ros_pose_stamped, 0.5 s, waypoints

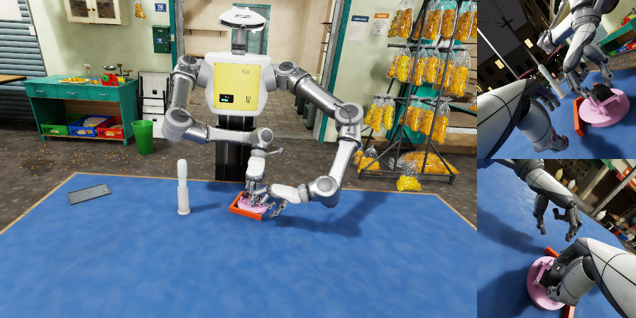R 493 111 50, 0 1 -100, 96 -27 -1, 29, tips 15 27 134, 25 72 136, 7 72 136, -11 46 62. L 610 132 67, -9 -49 -87, 15 85 -50, 60, tips 12 -13 134, 26 -89 136, 7 -88 136, -11 -43 71. Base. Camera 1391 39 628, -90 -1 -43, -3 100 5
right_pose: {position: {x: 0.4934, y: 0.1115, z: 0.0498}, orientation: {x: -0.796, y: -0.606, z: -0.002, w: 0.005}}
right_gripper: {position: 0.0289}
right_thumb: {thumb_x: 0.0147, thumb_y: 0.0271, thumb_z: 0.1339}
right_index: {index_x: 0.0253, index_y: 0.0721, index_z: 0.1357}
right_middle: {middle_x: 0.0069, middle_y: 0.0725, middle_z: 0.1355}
right_ring: {ring_x: -0.0109, ring_y: 0.0457, ring_z: 0.0616}
left_pose: {position: {x: 0.6102, y: 0.1322, z: 0.0672}, orientation: {x: -0.085, y: -0.962, z: 0.258, w: 0.024}}
left_gripper: {position: 0.0596}
left_thumb: {thumb_x: 0.0124, thumb_y: -0.0128, thumb_z: 0.1340}
left_index: {index_x: 0.0256, index_y: -0.0887, index_z: 0.1355}
left_middle: {middle_x: 0.0070, middle_y: -0.0885, middle_z: 0.1356}
left_ring: {ring_x: -0.0111, ring_y: -0.0434, ring_z: 0.0709}
base: {forward: 0.0000, left: 0.0000, turn_left: 0.000}

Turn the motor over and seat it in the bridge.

right_pose: {position: {x: 0.4944, y: 0.1115, z: 0.0501}, orientation: {x: -0.796, y: -0.606, z: -0.008, w: 0.009}}
right_gripper: {position: 0.0153}
right_thumb: {thumb_x: 0.0177, thumb_y: 0.0352, thumb_z: 0.1323}
right_index: {index_x: 0.0255, index_y: 0.0689, index_z: 0.1352}
right_middle: {middle_x: 0.0070, middle_y: 0.0676, middle_z: 0.1337}
right_ring: {ring_x: -0.0108, ring_y: 0.0454, ring_z: 0.0620}
left_pose: {position: {x: 0.6107, y: 0.1328, z: 0.0679}, orientation: {x: -0.085, y: -0.962, z: 0.258, w: 0.024}}
left_gripper: {position: 0.0597}
left_thumb: {thumb_x: 0.0128, thumb_y: -0.0126, thumb_z: 0.1340}
left_index: {index_x: 0.0256, index_y: -0.0888, index_z: 0.1355}
left_ring: {ring_x: -0.0111, ring_y: -0.0434, ring_z: 0.0710}
base: {forward: -0.0001, left: -0.0001, turn_left: -0.001}
